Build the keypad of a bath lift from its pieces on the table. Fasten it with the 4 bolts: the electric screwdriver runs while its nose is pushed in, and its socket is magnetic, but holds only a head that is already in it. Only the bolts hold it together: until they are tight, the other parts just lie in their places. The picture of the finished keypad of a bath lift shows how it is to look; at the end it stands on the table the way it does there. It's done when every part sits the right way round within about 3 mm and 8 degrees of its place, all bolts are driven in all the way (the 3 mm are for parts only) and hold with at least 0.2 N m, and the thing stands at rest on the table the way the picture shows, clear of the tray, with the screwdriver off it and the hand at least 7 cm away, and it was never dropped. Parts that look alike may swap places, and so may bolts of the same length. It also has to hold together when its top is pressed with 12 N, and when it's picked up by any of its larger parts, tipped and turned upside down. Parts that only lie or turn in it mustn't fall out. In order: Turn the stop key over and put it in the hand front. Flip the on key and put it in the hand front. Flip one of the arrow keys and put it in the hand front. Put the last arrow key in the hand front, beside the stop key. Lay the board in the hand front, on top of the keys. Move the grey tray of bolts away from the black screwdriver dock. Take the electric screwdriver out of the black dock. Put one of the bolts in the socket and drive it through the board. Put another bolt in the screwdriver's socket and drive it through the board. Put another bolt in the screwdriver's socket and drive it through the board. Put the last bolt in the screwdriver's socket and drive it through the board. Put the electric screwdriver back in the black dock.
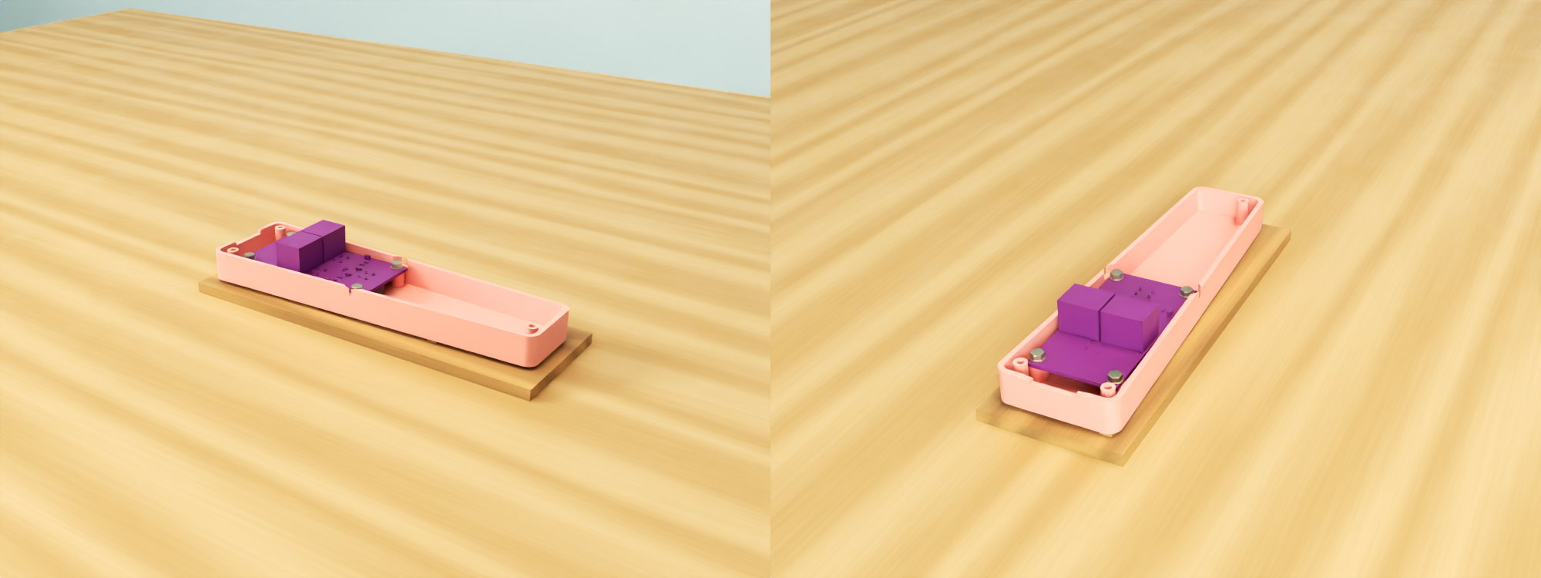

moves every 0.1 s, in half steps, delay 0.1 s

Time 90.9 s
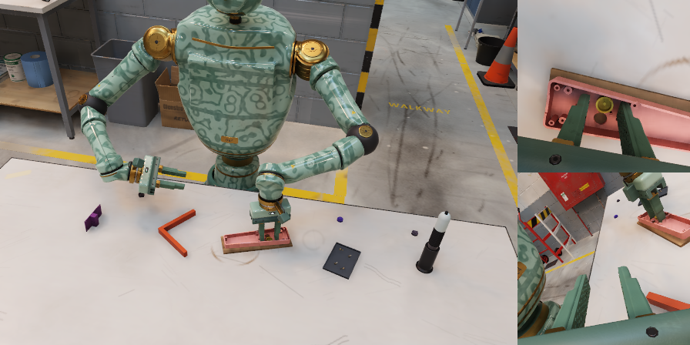C538 R453722517597522508501531405035e370693578 L518747480502600490402500482023e581676514

L500500500
L500498500500500500496
L498488500
L498468502
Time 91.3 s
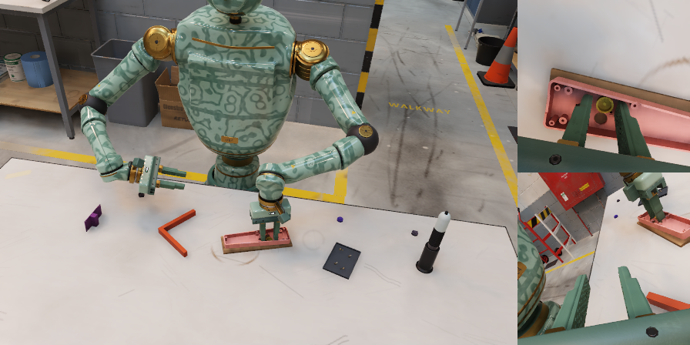C538 R453722517597522508501531405035e370693578 L518747480502600491402500482025e581675513

L500454502
L500454502
L500466500
L500482500500500500503
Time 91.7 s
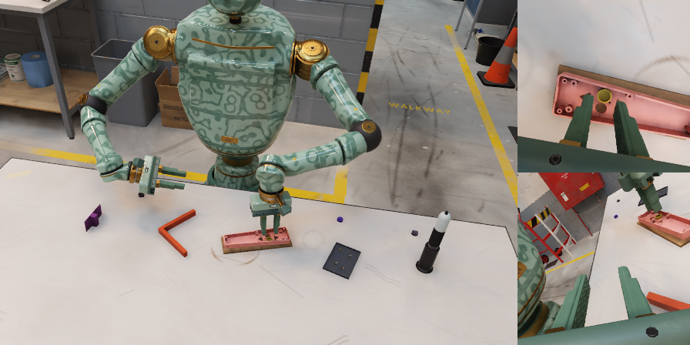C538 R453722517597522508501531405035e370693578 L517738481502600490402500482025e583671512

hold
L500498502500500500496
hold
hold
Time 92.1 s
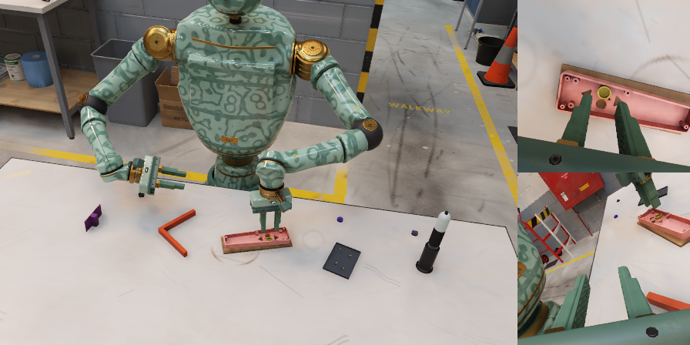C538 R453722517597522508501531405035e370693578 L517737481502599490402500482023e583670512

L500500500
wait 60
B500503500
B500512500
B500524500
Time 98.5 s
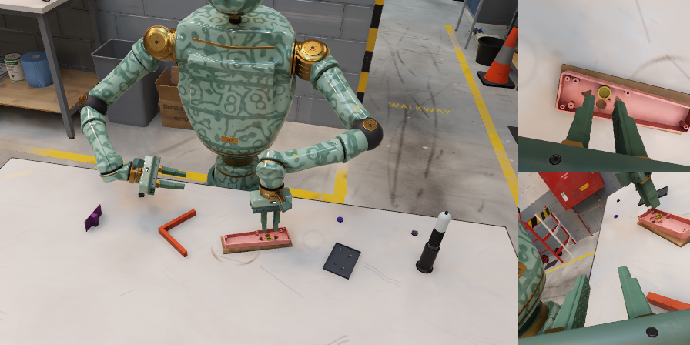C538 R453722517597521508501531405035e372693578 L518737481502599490402500482023e585671512

B500536500
B500546500
B500552500
B500555499
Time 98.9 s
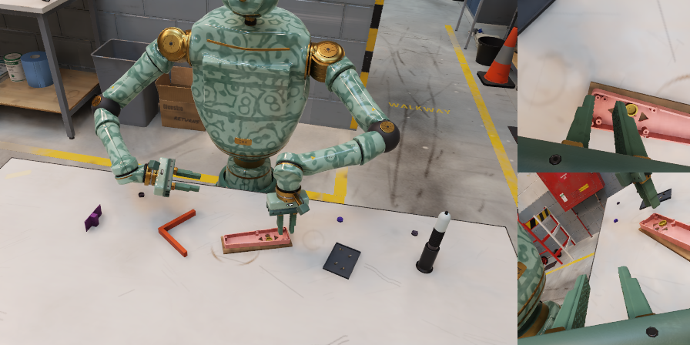C538 R470722514597521508501531405035e390693575 L535737478502599490402500482023e603670509

B500555499
B500552500
B500546500
B500536500
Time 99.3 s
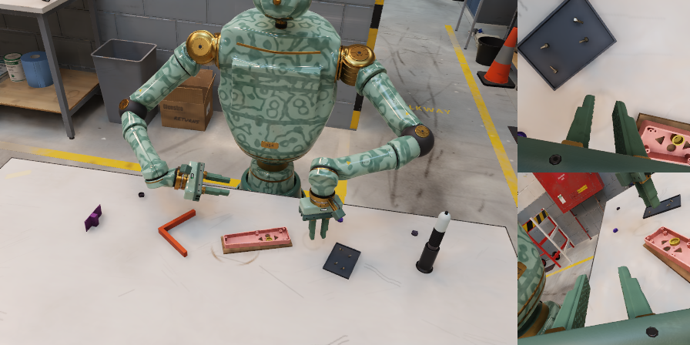C538 R492722511597522508501531405035e412693571 L557737474502600490402500482023e624670505

B500525500
hold
hold
hold
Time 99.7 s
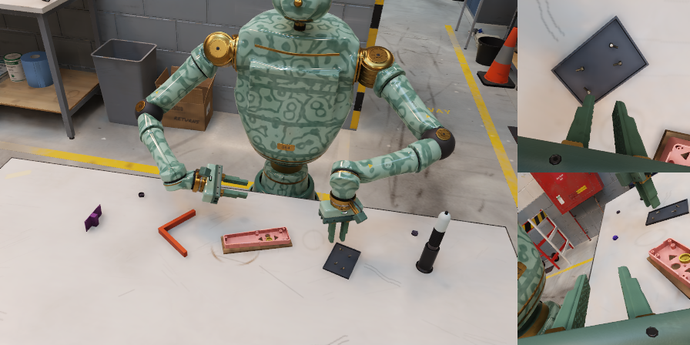C538 R501722509597522508501531405035e418693570 L565737472502600490402500482023e631671504

hold
hold
hold
hold
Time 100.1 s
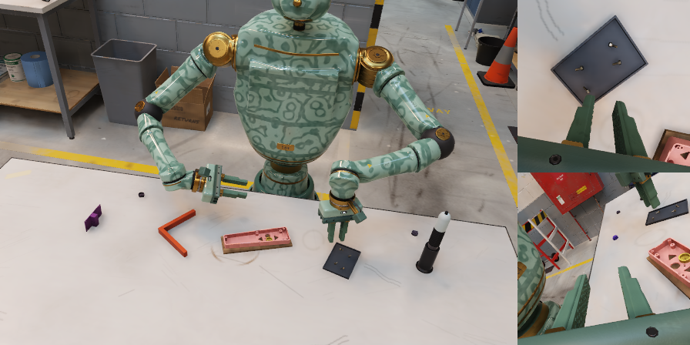C538 R500722509597522508501531405035e418693570 L565737472502600490402500482023e630671504

hold
hold
hold
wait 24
L501498506502500500506
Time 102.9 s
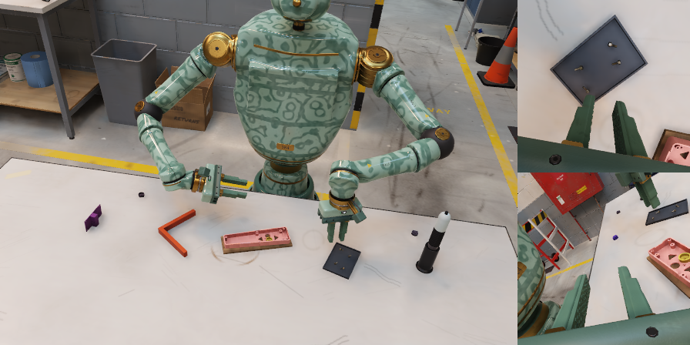C538 R500722509597522508501531405035e418693570 L565737472502600490402500482023e630671504

L505496515511502502500
L509492533519502502511
L516486554534504505500
L519486572544506507500
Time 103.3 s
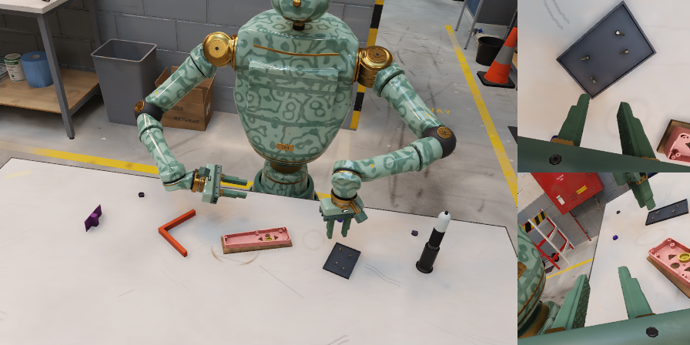C538 R500722509597522508501531405035e418693570 L567736479500600504401501484034e633669504

L524488583553506507500
L528492592557506508500
L528498592557506508500
L526508584553506509500
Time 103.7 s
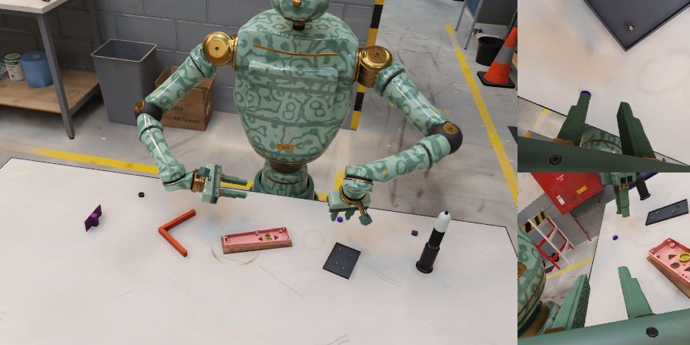C538 R500722509597522508501531405035e418693570 L572734498495591542401500488034e637668507

L521520567544504507500
L515530550534502505500
L510534528519502502500
L505530513
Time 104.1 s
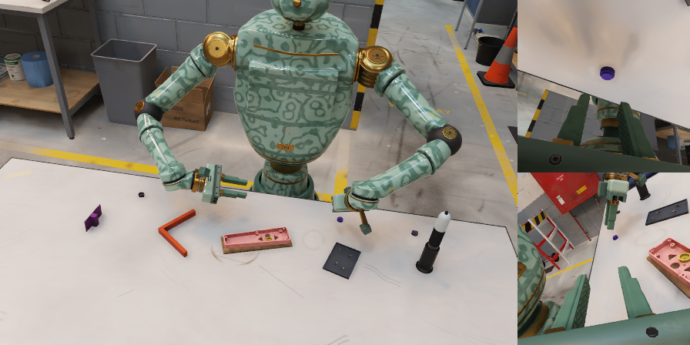C538 R500722509597522508501531405035e418693570 L575740509493578563400499490034e638673509

L503520505502500500500
L500508502
hold
L500500500
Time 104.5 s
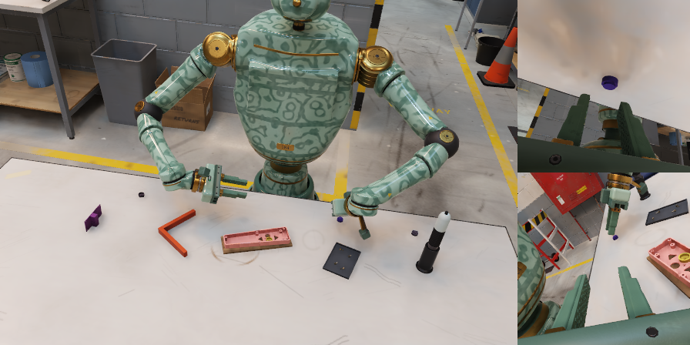C538 R500722509597522508501531405035e418693570 L576742509493577563400499490034e637674510

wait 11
L500504500
L498512500
L496518501
L496518501
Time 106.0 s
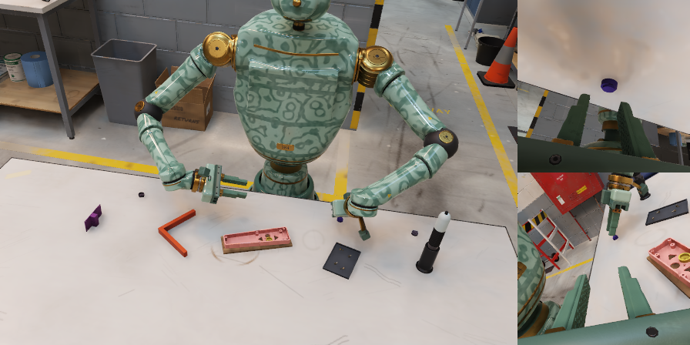C538 R500722509597522508501531405035e418693570 L575744509493577563400499490034e636676510

L498516500498500502500
L500514500
L502510500
L500504500
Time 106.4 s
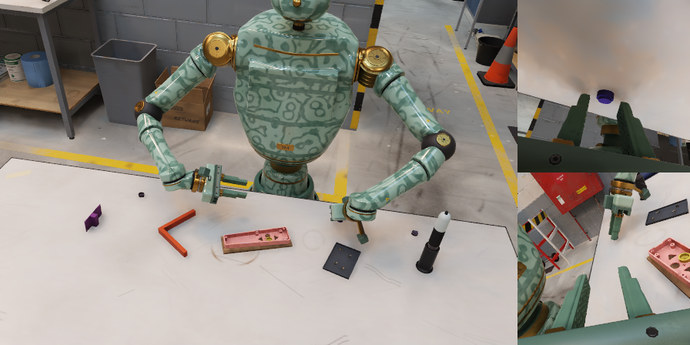C538 R500722509597522508501531405035e418693570 L575748509492577563400498490034e636677510

hold
L500500500500500500496
hold
L500500500500500500496
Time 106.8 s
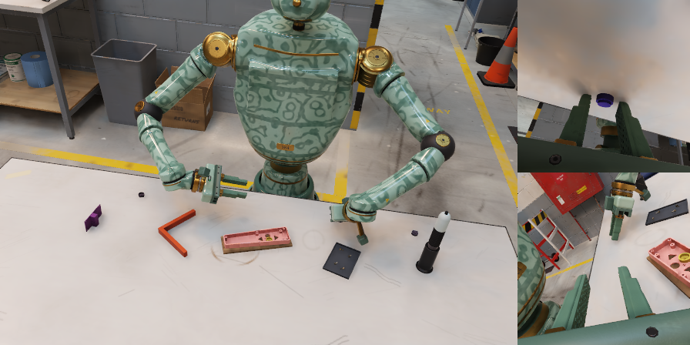C538 R500722509597522508501531405035e418693570 L575748509492577563400498490030e635678510

hold
L500498502500500500496
hold
L500498500500500498496
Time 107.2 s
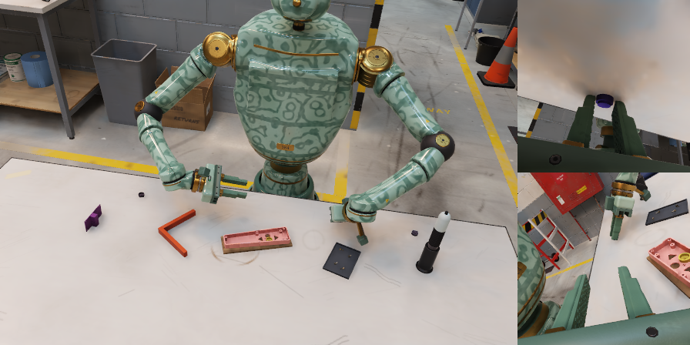C538 R500722509597522508501531405035e418693570 L575748509492577563400498490022e635678510

hold
L500500500500500500496
hold
hold
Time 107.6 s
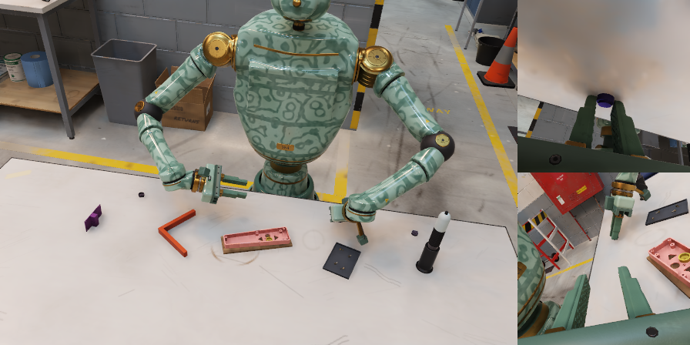C538 R500722509597522508501531405035e418693570 L575748509493577563400499490019e635678510

hold
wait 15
R502498500496498501500 L500492502
R503496497494498501503 L500484502
R507492492488494501500 L498468500500500502500
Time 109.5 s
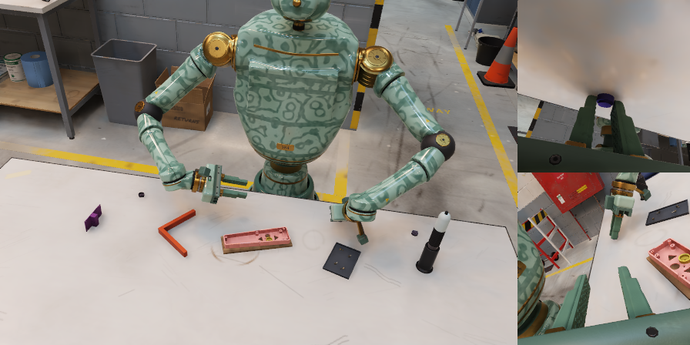C538 R500722509597522508502529404038e418693570 L575747509493577563400498490019e636677510

R506490491482492502496 L494452501499502506500
R508488488478490503500 L485444499499504515500
R510486488476490503497 L475448497500506527500
R509488486476490503500 L462458494500508539500
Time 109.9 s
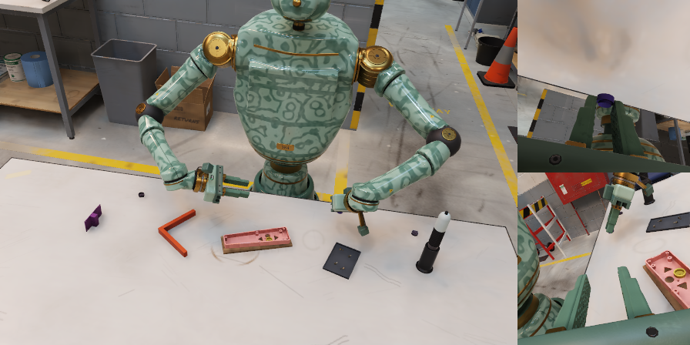C538 R502720506596525511508514401033e420694566 L572736509486577562401487493019e639673510

R509488486476488503500 L454470494498510549500
R509486486476488503500 L449478492495510554500e504532520
R509486486476488503500 L447482491492510557500
R509486486476488503503 L447482491488510558500
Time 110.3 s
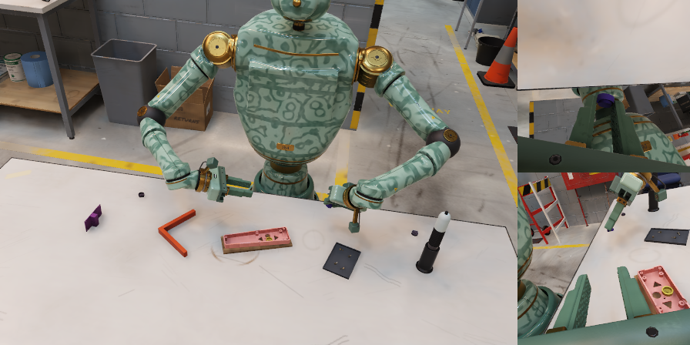C538 R504717503594530515517497401033e422694562 L561730507463569562413451502019e639678513

R509486486476488501500 L446480489485508556500
R511486485476488501500 L446480489484506557500
R509488486476486501496 L448480489481504555500
R509486486476486501500 L448478489479502554500
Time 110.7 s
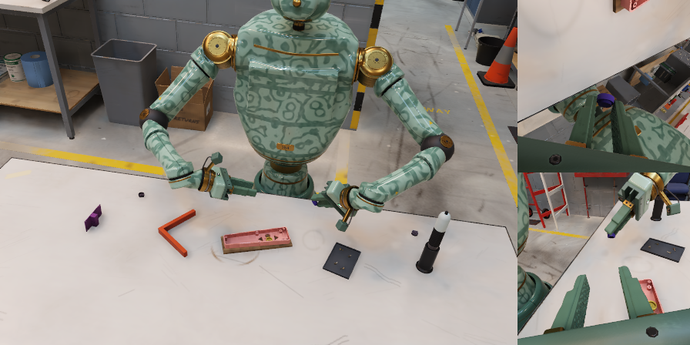C538 R506714499592534518526480406036e425694557 L550726504440556557440421514019e639685517

R509486486478488501500 L448476489476500552500
R507486486478488501500 L446474489474500553500
R507488486476486501500 L448476489472498551500
R509486486476486501500 L448476489470496549500
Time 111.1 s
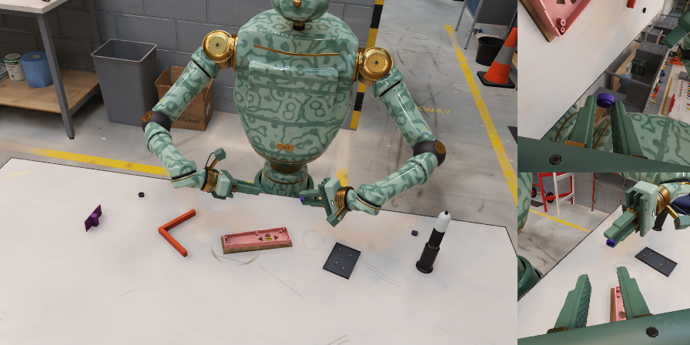C538 R508711496590538521535464414032e428693552 L538720502422539549474408530019e636693522

R509486486478486501500 L448476489469492547500
R509486486478486501500 L448476489467490548500
R512486487478486501500 L450476488465488546500
R514492491482486500500 L454478487466488542500
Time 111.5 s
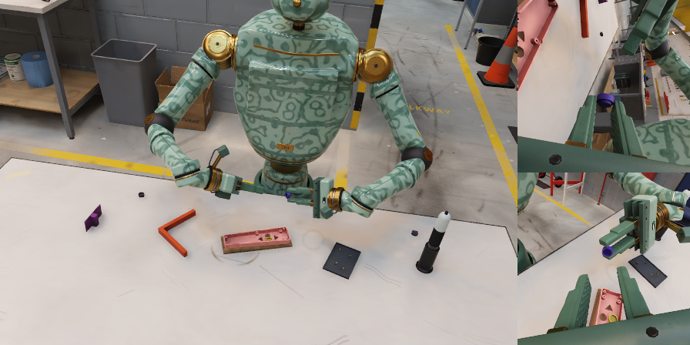C538 R510709492588542524544451425032e431692547 L528715499409519536502414552019e630703529

R519496494484488499500 L457478489467488538500
R526504498489494498500 L467484491474488530500
R531508503494498499500 L476488495482490520500
R528510506 L487494499490496510500
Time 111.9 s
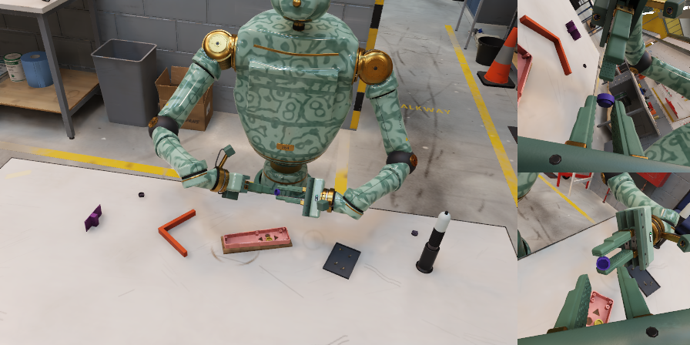C538 R515709492586543526548444432032e435693544 L521712497404505527515428568019e623710536

R522508508 L494496499
R511506506 L498498500500500502500
hold
hold
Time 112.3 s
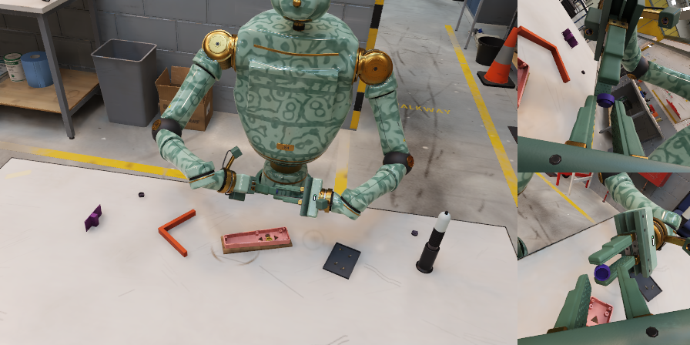C538 R518711493586544525548444432032e437695544 L520711497404503526517429569019e622711536

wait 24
R502502502
R507504503500498500500
R509504504
R509504504
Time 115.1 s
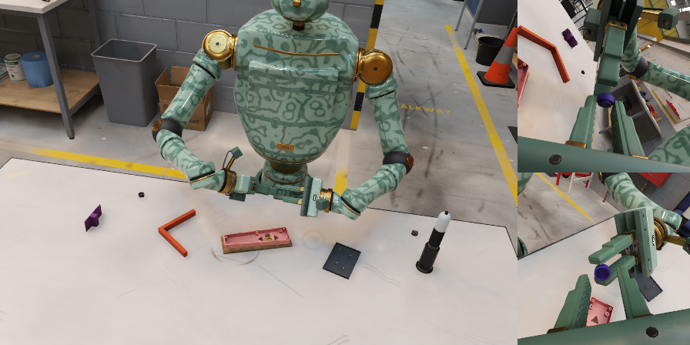C538 R519711493586544526549444433032e438695544 L520711497404503526517429569019e622711536

R507504505
R505502503
hold
R502500502
